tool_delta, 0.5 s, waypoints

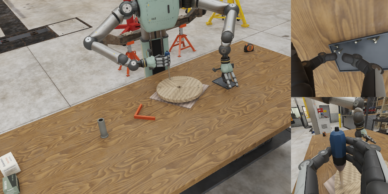R 54 830 1771, 97 -1 24, 24 0 -97, 25, tips 0 -23 145, 23 19 147, 0 19 146, -23 19 146. L 440 1015 1671, 6 98 -21, -20 21 96, 8, tips 0 14 129, 23 -100 131, 0 -12 131, -23 -102 129. Base. Camera 1801, -6 53 84, 99 11 0

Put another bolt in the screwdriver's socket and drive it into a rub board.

R495499501500500500485t500532485i500483493m500481493r500480492 L500500500500500500501t500500500i500498498m500500500r500500500 B500500500
